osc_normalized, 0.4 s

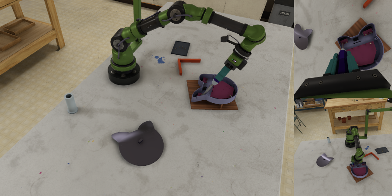R 482 15 165, -37 -19 -91, 8 97 -24, 28. Camera 542 -841 811, -31 64 -70, 90 44 1

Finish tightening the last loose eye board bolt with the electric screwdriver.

[-0.105, -0.009, 0.182, 0.149, -0.270, 0.040, 1.00]
